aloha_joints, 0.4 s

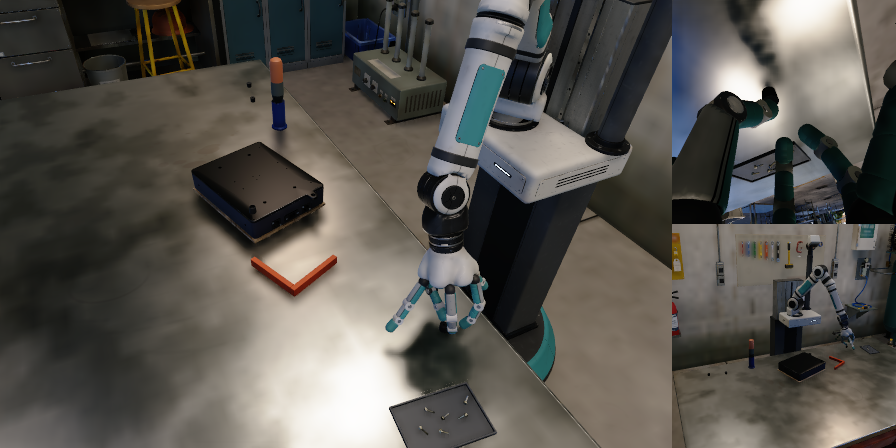R joints -34 29 123 50 24 -104, 413 337 45, -1 36 -93, -6 93 36, 28, tips 0 -22 147, 112 -36 129, 13 18 147, -13 18 147, -109 -35 132. Torso joints 623. Base. Camera 869 767 773, -34 -68 -65, -91 42 2
[-0.601, 0.508, 2.145, 0.865, 0.413, -1.808, 0.18, 0.000, -0.022, 0.147, 0.112, -0.036, 0.129, 0.013, 0.018, 0.147, -0.013, 0.018, 0.147, -0.109, -0.035, 0.132, 0.623, 0.000, 0.000, 0.000]

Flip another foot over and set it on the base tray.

[-0.598, 0.506, 2.158, 0.917, 0.396, -1.807, 0.18, 0.000, -0.022, 0.147, 0.112, -0.037, 0.129, 0.013, 0.018, 0.147, -0.012, 0.018, 0.146, -0.113, -0.036, 0.129, 0.623, 0.000, 0.000, 0.000]
